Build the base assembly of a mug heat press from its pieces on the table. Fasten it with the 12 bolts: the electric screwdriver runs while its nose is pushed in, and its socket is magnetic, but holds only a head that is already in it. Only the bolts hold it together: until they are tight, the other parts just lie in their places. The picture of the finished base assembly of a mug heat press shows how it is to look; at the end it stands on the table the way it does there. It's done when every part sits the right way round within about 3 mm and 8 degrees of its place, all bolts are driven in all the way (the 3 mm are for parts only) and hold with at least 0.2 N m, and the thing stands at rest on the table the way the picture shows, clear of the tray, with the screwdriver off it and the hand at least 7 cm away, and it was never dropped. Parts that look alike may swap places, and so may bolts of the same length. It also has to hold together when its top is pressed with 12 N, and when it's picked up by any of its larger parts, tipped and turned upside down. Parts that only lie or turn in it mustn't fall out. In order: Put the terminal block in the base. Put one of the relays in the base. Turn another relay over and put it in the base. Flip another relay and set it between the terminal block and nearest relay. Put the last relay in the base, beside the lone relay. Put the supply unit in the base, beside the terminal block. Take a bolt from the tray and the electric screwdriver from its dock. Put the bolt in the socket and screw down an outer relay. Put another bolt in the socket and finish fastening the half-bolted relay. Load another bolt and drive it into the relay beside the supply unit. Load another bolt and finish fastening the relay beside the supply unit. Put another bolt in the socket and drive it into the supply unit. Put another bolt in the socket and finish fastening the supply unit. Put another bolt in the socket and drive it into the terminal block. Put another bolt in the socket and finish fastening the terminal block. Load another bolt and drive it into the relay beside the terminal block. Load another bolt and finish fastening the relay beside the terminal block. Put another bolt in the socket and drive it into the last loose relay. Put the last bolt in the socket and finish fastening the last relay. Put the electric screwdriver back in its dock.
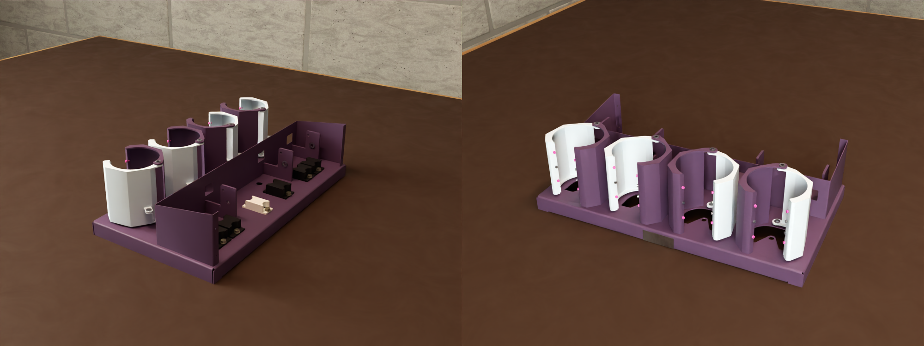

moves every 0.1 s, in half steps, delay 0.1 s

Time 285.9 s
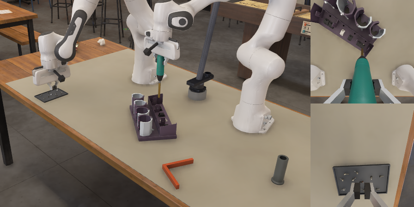C527 R376706689505600493429499429007e452573724 L516655661499600500428500570036e624554646

R450530507511498510500 L508540502
R470518505 L503524501
R488510500502500503500 L500510500
hold
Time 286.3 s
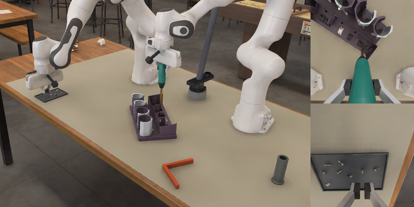C527 R367712691500600500430500428007e447581717 L518664662500600500428500570036e620553645

R502500499
hold
hold
hold
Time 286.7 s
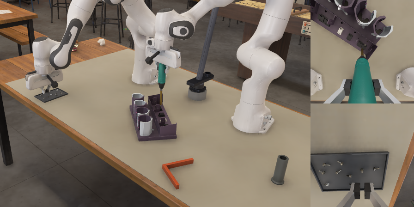C527 R367712691499600500430499428007e447581717 L518664662500600500428500570036e620553645

hold
hold
hold
hold
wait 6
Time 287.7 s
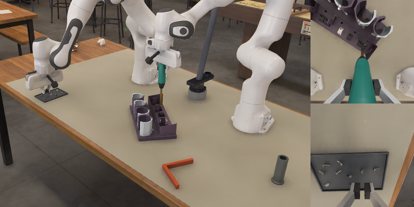C527 R367712691499600500430499428007e447581717 L518664662500600500428500570036e620553645

hold
hold
hold
hold
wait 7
